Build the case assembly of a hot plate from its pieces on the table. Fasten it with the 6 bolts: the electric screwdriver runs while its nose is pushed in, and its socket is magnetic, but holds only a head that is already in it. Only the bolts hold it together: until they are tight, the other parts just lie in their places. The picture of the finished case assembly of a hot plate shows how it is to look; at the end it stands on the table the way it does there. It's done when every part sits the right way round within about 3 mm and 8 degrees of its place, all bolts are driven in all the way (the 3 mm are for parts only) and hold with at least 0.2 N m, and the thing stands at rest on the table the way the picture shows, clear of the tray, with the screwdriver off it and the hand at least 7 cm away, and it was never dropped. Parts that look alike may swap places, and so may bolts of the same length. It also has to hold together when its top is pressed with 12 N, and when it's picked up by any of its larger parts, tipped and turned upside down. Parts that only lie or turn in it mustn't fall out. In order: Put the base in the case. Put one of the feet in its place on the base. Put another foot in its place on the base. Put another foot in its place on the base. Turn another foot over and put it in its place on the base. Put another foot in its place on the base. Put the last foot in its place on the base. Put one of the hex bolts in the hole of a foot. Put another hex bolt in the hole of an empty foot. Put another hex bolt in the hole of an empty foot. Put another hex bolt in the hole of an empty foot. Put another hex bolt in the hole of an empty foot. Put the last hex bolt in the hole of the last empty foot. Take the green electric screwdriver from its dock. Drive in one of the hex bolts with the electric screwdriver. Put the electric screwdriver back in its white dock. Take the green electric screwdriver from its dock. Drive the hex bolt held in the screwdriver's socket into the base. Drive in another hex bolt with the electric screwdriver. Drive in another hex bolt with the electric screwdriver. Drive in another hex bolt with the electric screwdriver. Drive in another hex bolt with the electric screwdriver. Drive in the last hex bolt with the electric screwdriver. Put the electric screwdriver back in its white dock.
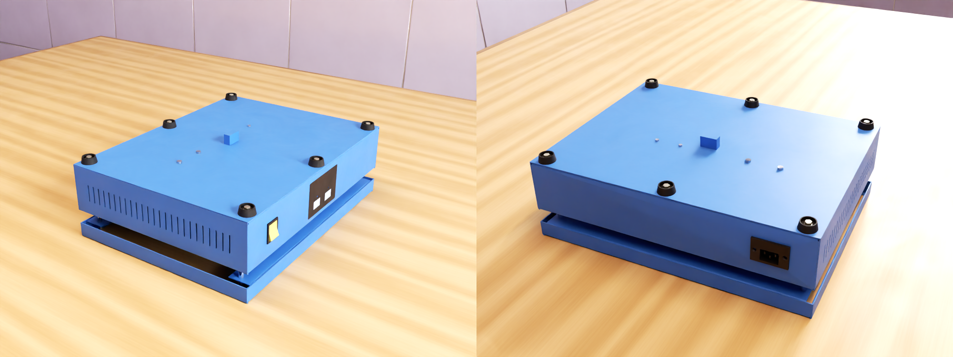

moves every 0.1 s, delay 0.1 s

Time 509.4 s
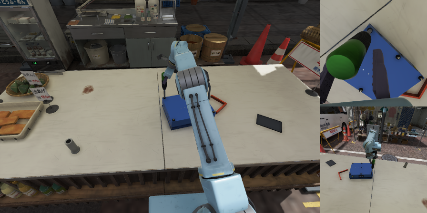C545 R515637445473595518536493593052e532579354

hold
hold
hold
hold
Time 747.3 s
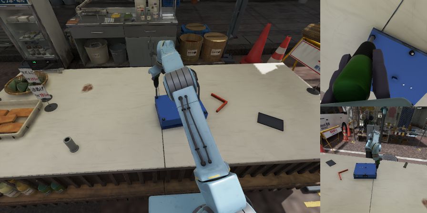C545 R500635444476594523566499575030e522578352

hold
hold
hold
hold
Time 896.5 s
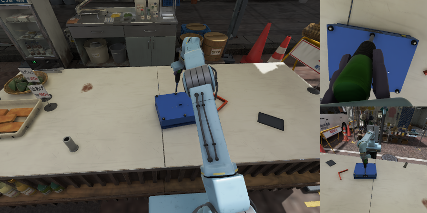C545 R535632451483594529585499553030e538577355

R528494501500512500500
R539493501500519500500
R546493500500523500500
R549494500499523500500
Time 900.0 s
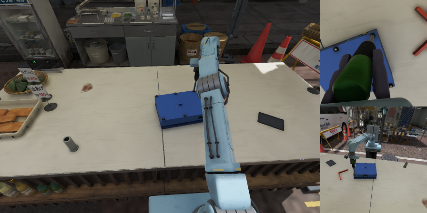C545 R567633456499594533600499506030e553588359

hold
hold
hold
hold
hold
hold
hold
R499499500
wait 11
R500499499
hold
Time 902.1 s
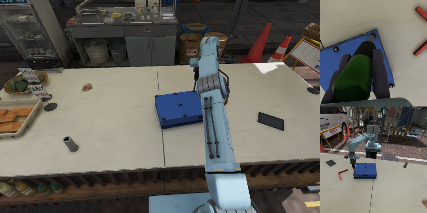C545 R567633456499594533600499506030e552588359

hold
hold
hold
R500499499
hold
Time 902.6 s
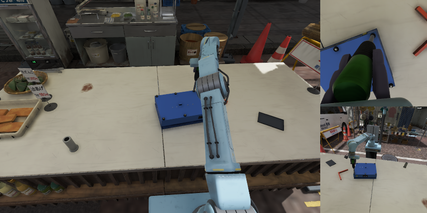C545 R567633456499594533600499506030e552588359

hold
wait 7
R500500500
R500503500
R500505500
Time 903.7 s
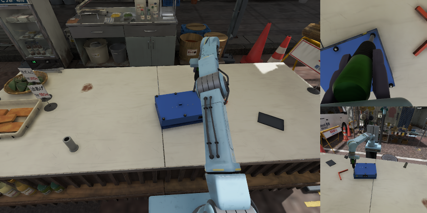C545 R567634456499594533600499506030e552588359

R499504500e499505500
R500502499
R500499500
hold
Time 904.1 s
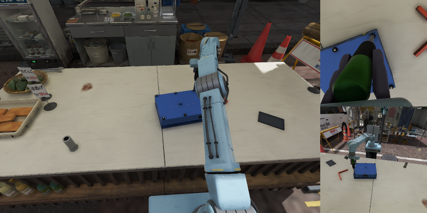C545 R567634456499594533600499506030e552588359

hold
hold
hold
hold
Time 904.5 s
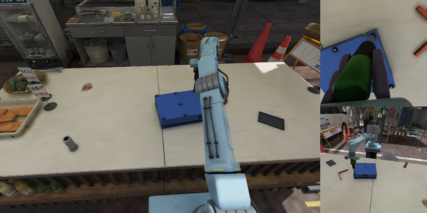C545 R567634456499594533600499506030e552588359

hold
hold
hold
hold
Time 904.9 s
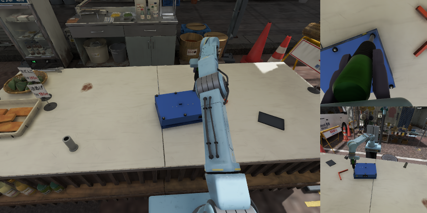C545 R567634456499594533600499506030e552588359

hold
hold
hold
R501499500
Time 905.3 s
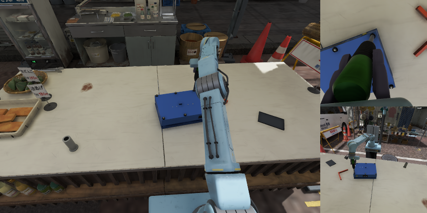C545 R567634456499594533600499506030e552588359

R502499501e502499501
R502500501
R501501500
R500502500
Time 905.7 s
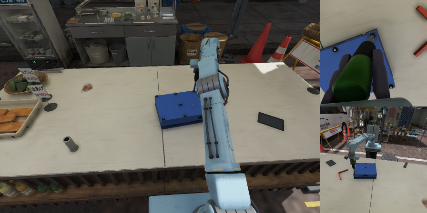C545 R567635456498594533600500506030e553589360

R500504501
R500506501
R501506501
hold
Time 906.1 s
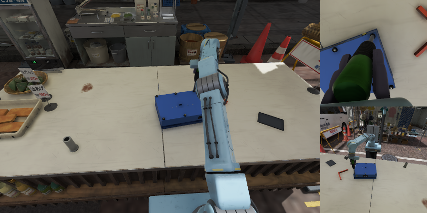C545 R567635457498594533600500506030e552589360

hold
hold
hold
hold
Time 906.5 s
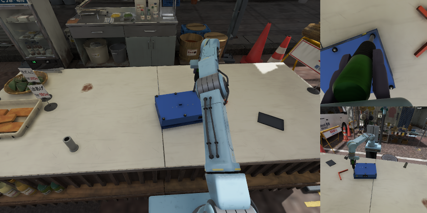C545 R567635457498594533600500506030e552589360

hold
hold
R500505501
R500506501
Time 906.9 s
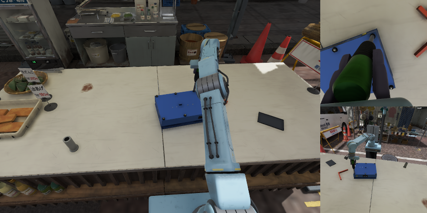C545 R567636457498594533600500506030e552589360

R500507501
hold
hold
R501506501
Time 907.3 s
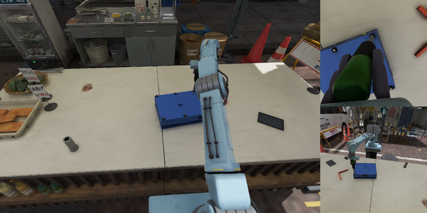C545 R567636457498594533600500506030e552589360

R501507501
hold
R500507502
hold
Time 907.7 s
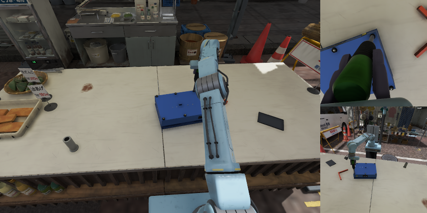C545 R567636457498594533600500506030e552589360

hold
R501508501
hold
hold
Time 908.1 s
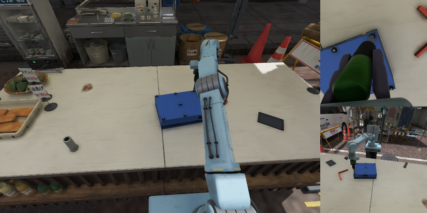C545 R567636457498594534600500506030e552589360

hold
hold
hold
hold
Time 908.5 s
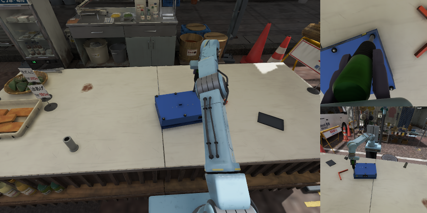C545 R567636457498594534600500506030e552589360

hold
hold
hold
R500508502
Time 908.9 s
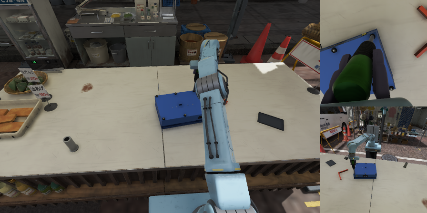C545 R567637457498594533600500506030e552589360

hold
hold
hold
hold
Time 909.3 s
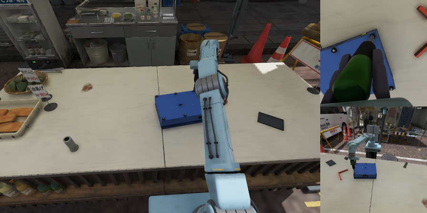C545 R567637457498594533600500507030e552589360

hold
R501508501
hold
hold
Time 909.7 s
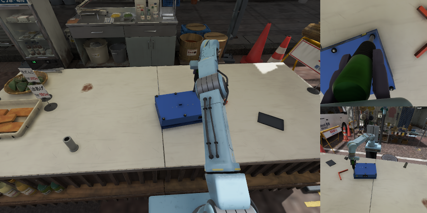C545 R567637457498594534600500506030e552589360

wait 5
R500506501
R500504501
R500502500
R500500500500500500500
R500499500
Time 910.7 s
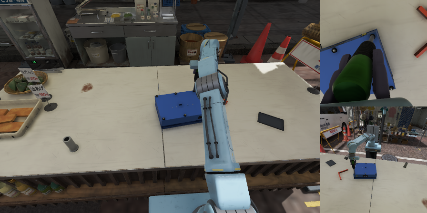C545 R567636456498594534600500506030e552588360

R500499500
R500497500
R500495500
R500493500
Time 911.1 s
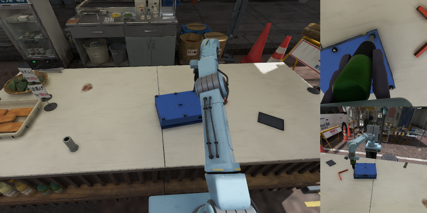C545 R567635456498594533600500506030e552589359

R500492499
R500495499
R500495500
R500496500
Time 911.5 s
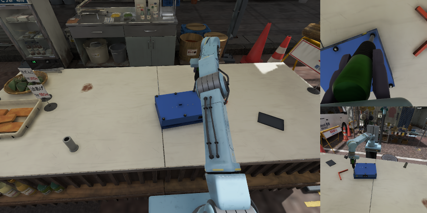C545 R567633456498594534600500506030e553588359

R500498500
hold
hold
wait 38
R501498498500499500500
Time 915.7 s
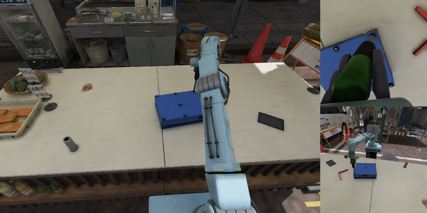C545 R567632456498594533600500506030e553588359

R502496494500497500500
R503494487500495500500
R504495478500491500500e494460484
R504495473500489500500
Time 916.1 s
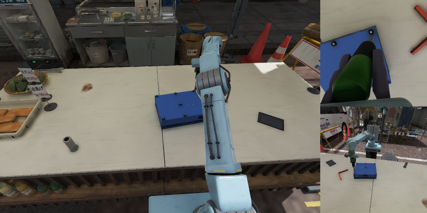C545 R569631451496594533599499515030e550577355

R507495466500486500500
R508496459500482500500
R510496453499480500500
R511495451499479501500
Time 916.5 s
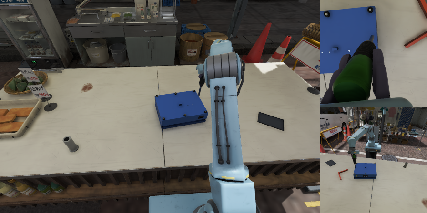C545 R572630434488594531592499539030e552558344

R511495450499478501500
R510494450500478500500
R508497455500480500500
R507501461499483500500
